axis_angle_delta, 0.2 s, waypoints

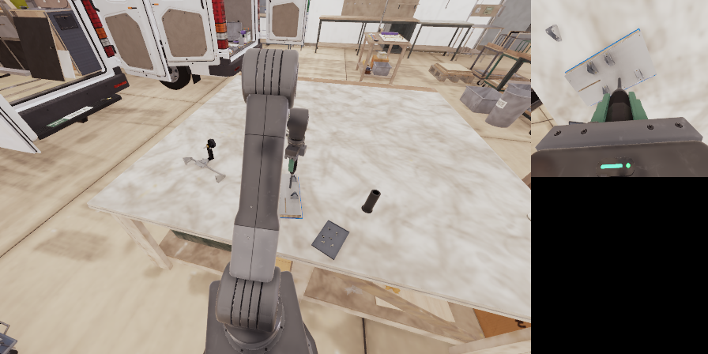R 574 -219 165, 0 1 -100, 84 -54 -1, 32. Base. Camera -85 -12 736, 72 -10 -68, -13 -99 0

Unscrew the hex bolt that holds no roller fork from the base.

position: 0.0 0.0 0.0; rotation: -0.02 0.00 -1.00 29.5; gripper: 0.0
base: 0.0 0.0 0.0
